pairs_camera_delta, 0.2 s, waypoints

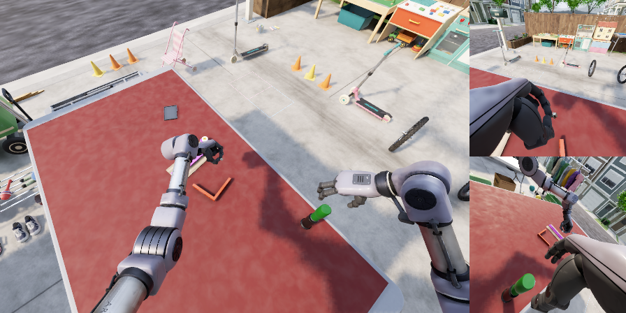R 314 134 600, -1 53 85, -93 -31 19, 72, tips 15 3 124, 24 90 125, 5 90 125, -11 40 66, -27 38 59. L -62 12 832, 53 63 57, -27 76 -59, 0, tips 15 -39 108, 21 -51 110, 5 -45 63, -12 -43 56, -28 -40 51. Base. Head 0 58. Camera 1627, 0 -53 -85

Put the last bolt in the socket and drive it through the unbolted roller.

R: position x=+0 y=+0 z=+0 rotation rx=+0.0 ry=-0.1 rz=+0.0 grip=+1 thumb thumb_x=+0 thumb_y=+0 thumb_z=+0 index index_x=+0 index_y=+0 index_z=+0 middle middle_x=+0 middle_y=+0 middle_z=+0 ring ring_x=+0 ring_y=+0 ring_z=+0 | L: position x=+27 y=-9 z=-4 rotation rx=-0.5 ry=+2.6 rz=-0.5 thumb thumb_x=+2 thumb_y=-8 thumb_z=-4 index index_x=-1 index_y=+9 index_z=-6 middle middle_x=+0 middle_y=+0 middle_z=+0 ring ring_x=+0 ring_y=-1 ring_z=+0 little little_x=+0 little_y=+0 little_z=-1 | base forward=+0 left=+0 turn_left=+0.0 | head pan=+0.2 tilt=+0.0
